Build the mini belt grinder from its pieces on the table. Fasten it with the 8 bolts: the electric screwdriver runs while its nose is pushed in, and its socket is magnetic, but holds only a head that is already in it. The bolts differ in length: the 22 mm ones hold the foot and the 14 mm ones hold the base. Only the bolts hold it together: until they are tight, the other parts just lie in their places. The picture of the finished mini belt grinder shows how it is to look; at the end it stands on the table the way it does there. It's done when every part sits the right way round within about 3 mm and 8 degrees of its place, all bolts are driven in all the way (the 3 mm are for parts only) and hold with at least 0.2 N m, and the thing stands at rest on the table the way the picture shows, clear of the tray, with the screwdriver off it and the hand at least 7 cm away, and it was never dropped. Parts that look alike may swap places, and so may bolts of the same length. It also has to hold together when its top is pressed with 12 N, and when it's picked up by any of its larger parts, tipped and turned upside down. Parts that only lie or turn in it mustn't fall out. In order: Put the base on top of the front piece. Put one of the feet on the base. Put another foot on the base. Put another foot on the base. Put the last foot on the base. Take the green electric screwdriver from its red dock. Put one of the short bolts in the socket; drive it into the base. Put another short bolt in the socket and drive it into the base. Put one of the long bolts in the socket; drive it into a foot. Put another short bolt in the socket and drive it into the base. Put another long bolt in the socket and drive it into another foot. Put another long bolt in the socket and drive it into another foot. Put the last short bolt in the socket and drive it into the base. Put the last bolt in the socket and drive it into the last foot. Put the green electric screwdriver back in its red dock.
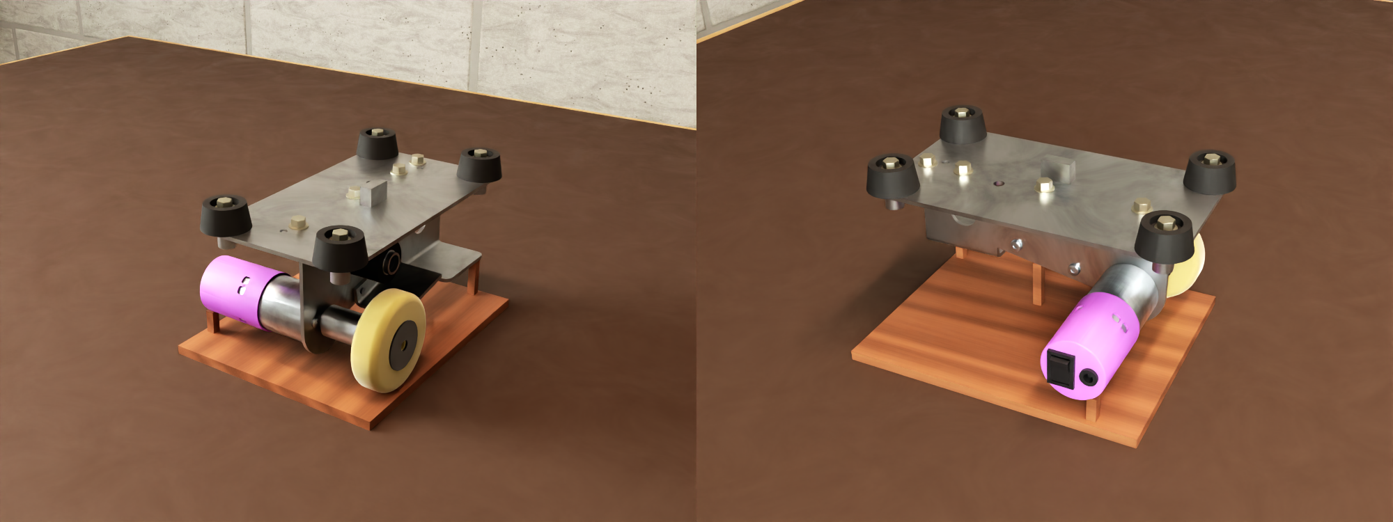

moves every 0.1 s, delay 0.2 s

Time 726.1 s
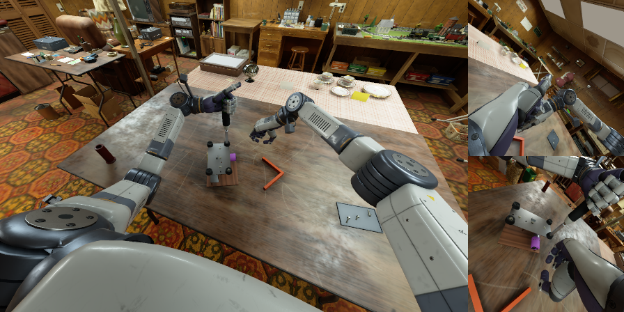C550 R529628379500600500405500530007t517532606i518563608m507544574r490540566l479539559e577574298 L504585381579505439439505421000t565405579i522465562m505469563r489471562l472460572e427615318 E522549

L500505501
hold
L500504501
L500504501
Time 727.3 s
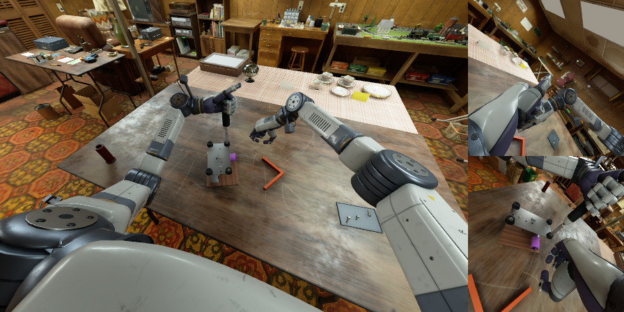C550 R529628379500600500405500530007t517532606i518563608m507544574r490540566l479539559e577574298 L504586381579505439439505421000t565405579i522465562m505469563r489471562l472460573e427615318 E522549

R519506491 Lm500496492
R529509485500501500500
R534511482
R537513479
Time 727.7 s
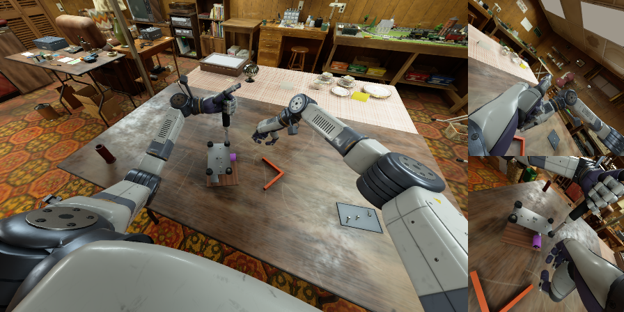C550 R532629377501600501405501530007t517532606i518563608m507544574r490540566l479539559e581575296 L504586381579505439439505421000t565405579i522465562m505469563r489471562l472459573e427615318 E522549

R538513478499501500500e537506477
R539513478
R540513478500501500500
R540514479500501501500
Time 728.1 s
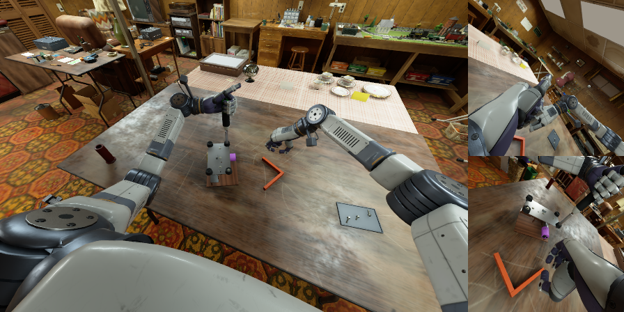C550 R547633368501600501405500532007t517532606i518563608m507544574r490540566l479539559e597578287 L504586381579505439439505421000t565405579i522465562m505469563r489471562l472459573e427615318 E522549

R540514479
R540513479499501500500e523503476
R541512479
R541513479500501500500 L500505501
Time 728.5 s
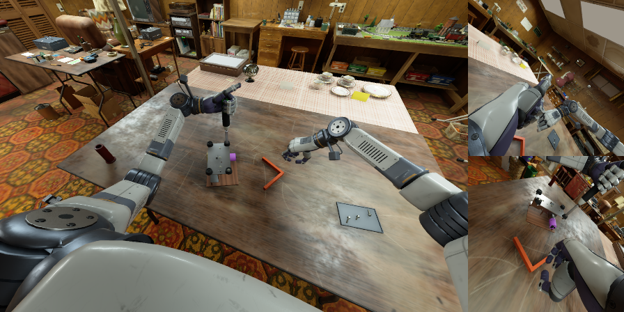C550 R563639359500600501406500533007t517532606i518563608m507544574r490540566l479539559e609582277 L504586381579505439439505421000t565405579i522465562m505469563r489471562l472459573e427615318 E522549

R541514478
R542514478499501500500e518502475
R542513478499501500500
R542513479
